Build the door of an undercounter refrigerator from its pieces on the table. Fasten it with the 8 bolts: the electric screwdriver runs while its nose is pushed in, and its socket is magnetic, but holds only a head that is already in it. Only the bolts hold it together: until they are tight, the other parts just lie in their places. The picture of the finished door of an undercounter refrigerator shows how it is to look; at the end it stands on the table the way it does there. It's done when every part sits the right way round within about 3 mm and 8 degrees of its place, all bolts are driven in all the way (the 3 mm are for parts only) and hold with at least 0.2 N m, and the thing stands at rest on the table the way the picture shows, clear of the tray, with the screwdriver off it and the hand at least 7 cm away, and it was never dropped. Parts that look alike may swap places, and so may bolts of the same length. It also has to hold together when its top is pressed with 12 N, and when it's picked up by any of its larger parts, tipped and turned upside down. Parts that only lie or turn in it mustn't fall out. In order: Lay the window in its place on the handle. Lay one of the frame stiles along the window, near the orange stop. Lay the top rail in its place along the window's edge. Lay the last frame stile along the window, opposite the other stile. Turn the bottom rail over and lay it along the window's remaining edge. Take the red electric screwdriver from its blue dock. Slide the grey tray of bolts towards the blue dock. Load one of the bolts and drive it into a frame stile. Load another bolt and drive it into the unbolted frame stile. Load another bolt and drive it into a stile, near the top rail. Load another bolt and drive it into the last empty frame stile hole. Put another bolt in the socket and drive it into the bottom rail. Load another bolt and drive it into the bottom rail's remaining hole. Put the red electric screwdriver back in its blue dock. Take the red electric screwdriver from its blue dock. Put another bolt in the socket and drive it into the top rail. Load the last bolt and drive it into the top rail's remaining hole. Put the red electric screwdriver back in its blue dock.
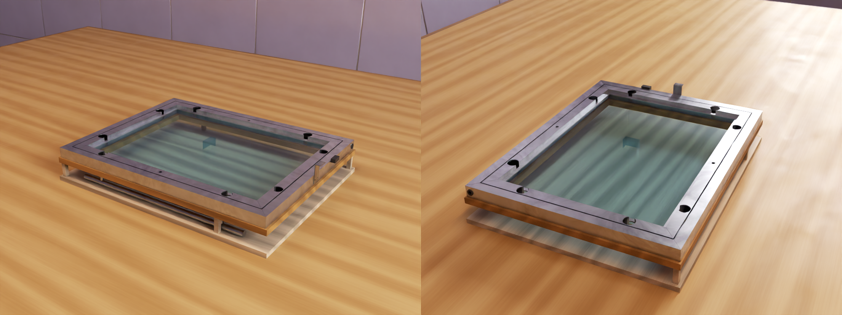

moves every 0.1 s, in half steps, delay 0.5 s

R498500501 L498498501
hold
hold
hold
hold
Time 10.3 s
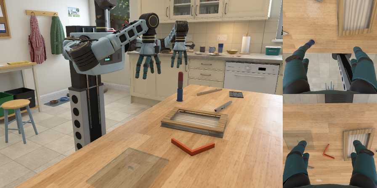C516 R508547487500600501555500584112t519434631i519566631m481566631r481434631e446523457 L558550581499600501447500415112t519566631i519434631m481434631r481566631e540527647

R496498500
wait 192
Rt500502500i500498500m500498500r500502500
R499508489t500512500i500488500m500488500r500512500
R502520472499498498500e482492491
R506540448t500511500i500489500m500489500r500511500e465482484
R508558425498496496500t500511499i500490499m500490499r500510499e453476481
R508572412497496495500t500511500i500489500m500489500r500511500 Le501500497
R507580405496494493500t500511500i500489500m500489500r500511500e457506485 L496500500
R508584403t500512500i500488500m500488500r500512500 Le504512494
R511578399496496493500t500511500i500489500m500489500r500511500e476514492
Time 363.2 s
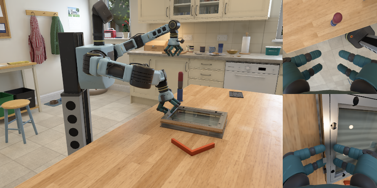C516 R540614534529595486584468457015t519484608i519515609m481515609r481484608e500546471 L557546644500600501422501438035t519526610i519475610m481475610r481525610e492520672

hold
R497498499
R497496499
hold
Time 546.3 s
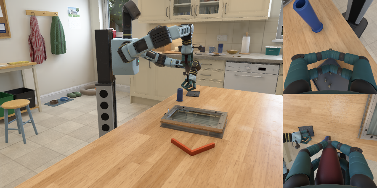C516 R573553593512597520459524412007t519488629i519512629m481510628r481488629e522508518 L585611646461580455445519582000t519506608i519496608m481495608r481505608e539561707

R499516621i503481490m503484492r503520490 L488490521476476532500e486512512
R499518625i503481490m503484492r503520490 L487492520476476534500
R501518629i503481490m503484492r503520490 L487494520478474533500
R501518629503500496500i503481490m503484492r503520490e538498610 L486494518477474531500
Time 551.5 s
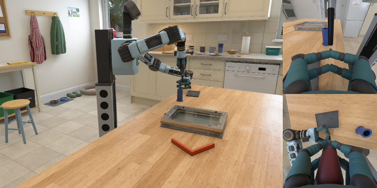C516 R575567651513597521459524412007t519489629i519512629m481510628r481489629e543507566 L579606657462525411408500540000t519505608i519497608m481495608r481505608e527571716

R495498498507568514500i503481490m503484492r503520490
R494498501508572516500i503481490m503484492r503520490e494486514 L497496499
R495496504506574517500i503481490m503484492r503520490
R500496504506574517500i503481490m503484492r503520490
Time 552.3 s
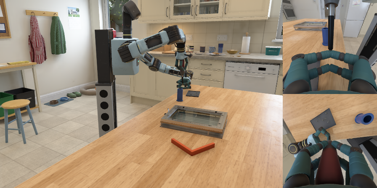C516 R575569651512597520426522437007t519489629i519511629m481510628r481488629e543506567 L579607657462525411408500540000t519505608i519497608m481495608r481505608e527571716

R496500495508572516500i503481490m503484492r503520490 Li499514486
R494500496507572514500i503481490m503484492r503520490 Li499514486
R495500498507574514500i503481490m503484492r503520490 Li499514486
R498498501506574517500i503481490m503484492r503520490 Lt500492494i499513487m500513489r500487489
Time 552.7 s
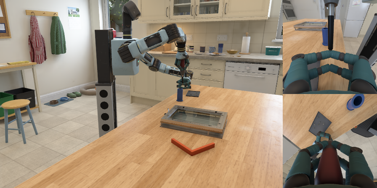C516 R576569652511598519404515476007t519489629i519512629m481510628r481489629e542504569 L579607657462525411408500539000t519505608i519497608m481495608r481505608e527572717

R498498501506574517500i503481490m503484492r503520490 L497498499t500492493i500513488
R500500500506574517500i503481490m503484492r503520490 Lt500491493m500514488r500486488
R500500500508574516500i503481490m503484492r503520490
R499500498507566514500i503481490m503484492r503520490 Lt500491492i500514487
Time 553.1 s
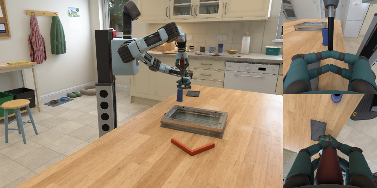C516 R576569651509598519402506519007t519488629i519512629m481510628r481489629e541503570 L579606657462525411408500540000t519505608i519497608m481495608r481505608e527572717

R499500498504544509500i503481490m503484492r503520490
Ri503481490m503484492r503520490
Ri503481490m503484492r503520490
Ri503481490m503484492r503520490
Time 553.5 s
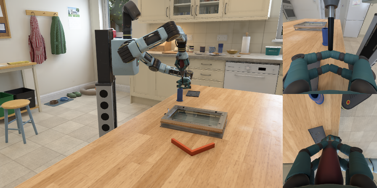C516 R576570652508598519420495560007t519488629i519511629m481510628r481489629e540501571 L579607657462525411408500540000t519505608i519496608m481495608r481505608e527572717

Ri503481490m503484492r503520490
Ri503481490m503484492r503520490
Ri503481490m503484492r503520490
Ri503481490m503484492r503520490
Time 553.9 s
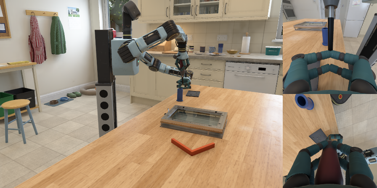C516 R576570652508598520437489577007t519488629i519511629m481510628r481489629e540500572 L579607657462525411408500540000t519505608i519496608m481495608r481505608e527572717

Ri503481490m503484492r503520490
Ri503481490m503484492r503520490
Ri503481490m503484492r503520490
Ri503481490m503484492r503520490
Ri503481490m503484492r503520490
Ri503481490m503484492r503520490
Ri503481490m503484492r503520490
Ri503481490m503484492r503520490
Ri503481490m503484492r503520490
Ri503481490m503484492r503520490
Ri503481490m503484492r503520490
Ri503481490m503484492r503520490
Ri503481490m503484492r503520490
Ri503481490m503484492r503520490
Ri503481490m503484492r503520490
R496498497i503481490m503484492r503520490 Lt500492494i500512490m500512490r500488490
Ri503481490m503484492r503520490 Lt500497497i500505496m500506496r500494496
Ri503481490m503484492r503520490 Lt500501500i500499500m500499500r500501500
Ri503481490m503484492r503520490 Lt500503500i500497500m500497500r500503500
Ri503481490m503484492r503520490 Lt500505500i500495500m500495499r500505499
R497498499i503481490m503484492r503520490 Lt500511500i500487500m500491499r500509499
Ri503481490m503485492r503520490 Li500486500m500492500r500508500
Rt498511495i503481490m503485492r503520490 Lt500506501i500489501
Ri503481490m503484492r503520490 Lt500501501i500497501
R498494496i503481490m503484492r503520490
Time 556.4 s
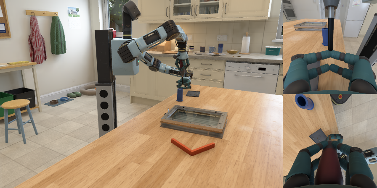C516 R576570651508598520437489577007t519488629i519511629m481510628r481489629e540500572 L579606657462525411408500540000t519507608i519495608m481493609r481507609e527572717

R498492496i503481490m503484492r503520490 Li500502500
R496486495i503481490m503484492r503520490
R495480494i503481490m503485492r503520490
R495474494i503481490m503485492r503520490
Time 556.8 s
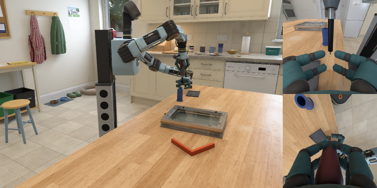C516 R576570652508598520437490577007t519488629i519512629m481510628r481489629e540500572 L579606657462525411408500540018t519517609i519482609m481485609r481515609e527572717

R495472494i503481490m503484492r503520490
R495478494i503481490m503484492r503520490
Ri503481490m503484492r503520490
Ri503481490m503485492r503520490
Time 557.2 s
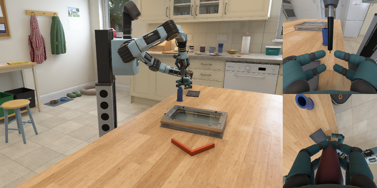C516 R576569651508598520437490577007t519488629i519512629m481510628r481489629e540500572 L579606657462525411408500540016t519516609i519484609m481484609r481516609e527572717

Ri503481490m503485492r503520490
Ri503481490m503485492r503520490
Ri503481490m503484492r503520490
Ri503481490m503484492r503520490
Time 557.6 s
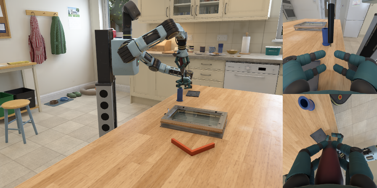C516 R575565651508598520437490577007t519488629i519512629m481510628r481489629e539498571 L579606657462525411408500540016t519516609i519484609m481484609r481516609e527572717

Ri503481490m503485492r503520490
Ri503481490m503485492r503520490
Ri503481490m503485492r503520490
Ri503481490m503485492r503520490
Ri503481490m503485492r503520490
Ri503481490m503485492r503520490
Ri503481490m503485492r503520490
Ri503481490m503485492r503520490
Ri503481490m503485492r503520489
Ri503481490m503485492r503520489
Ri503481490m503485492r503520490
Ri503481490m503485492r503520490
Ri503481490m503485492r503520490
Ri503481490m503485493r503520490
Ri503481490m503485493r503520490
Ri503481490m503485492r503520490
Ri503481490m503484492r503520490
Ri503481490m503484492r503520490
Ri503481490m503484492r503520490
Ri503481490m503484492r503520490
Ri503481490m503484492r503520490
Ri503481490m503484492r503520490
Ri503481490m503484492r503520490
Ri503481490m503484492r503520490
Ri503481490m503484492r503520490
R498492496i503481490m503484492r503520490
R498488496i503481490m503484492r503520490
R501486488500496500500i503481490m503484492r503520490 L504494507502500499500
R503490474498492501500i503481490m503484492r503520490 L511486522504500498500t500499500i500501500m500501500r500499500
R507496450496484502500i503481490m503484492r503520490 L527484532512506488500t500499499i500502499r500498499
R512504425494476501500i503481490m503484492r503520490 L542488531527516473500t500496498i500506497m500506497r500494497
R520508404494468501500i503481490m503484492r503520490 L559498520544528454500t500493495i500511493m500510493r500490493
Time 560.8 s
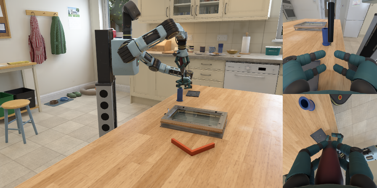C516 R576565651508598520437490577007t519488629i519512629m481510628r481489629e539498571 L579606657462525411408500540016t519516609i519484609m481484609r481516609e527572717

R523512388492464502500i503481490m503484492r503520490 L570508510563538438500t500492495i500512492m500512492r500488492
R522514382490462503500i503481490m503484492r503520490e499514429 L578512504573544426500t500493496i500510494m500510494r500491494
R516514378489462501500i503481490m503484492r503520490 L584514503579548421500t500496499i500506498m500506498r500494498
R507514378489460501500i503481490m503484492r503520490 L585516505583548419500t500504504i500493506m500494506r500506506
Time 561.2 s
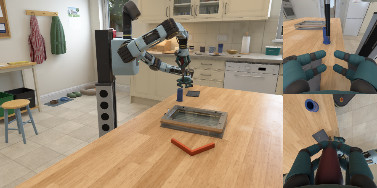C516 R577564646506598519433490573007t519488629i519512629m481510628r481489629e539498568 L582605661461530413409502541014t519515609i519485609m481485609r481515608e528570717

R500512377489462501500i503481490m503484492r503520490 L582518504582548418500
R489512378489462501500i503481490m503484492r503520490 L575518503574544424500i500493505e518466482
R480512378489464501500i503481490m503484492r503520490 L564518500563538433500
R471510381491466500500i503481490m503484492r503520490 L547520499547528450500
